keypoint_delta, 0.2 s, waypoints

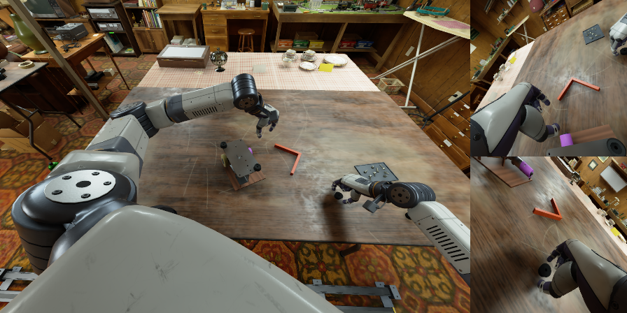R 416 605 277, 0 100 0, -39 0 92, 27, tips 15 18 124, 15 76 125, 6 43 74, -10 40 66, -22 39 59. L 118 440 461, 0 100 0, -81 0 -59, 27, tips 15 -17 124, 15 -76 125, 6 -44 74, -10 -40 66, -21 -39 60. Base. Head 32 52. Camera 625, 0 79 61, 100 0 0

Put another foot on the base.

R500506500502499496498499505t500500500i500501500m500500500r500500500l500500500 L500500500497500497504500503t500500500i500500500m500500500r500500500l500500500 B500500500
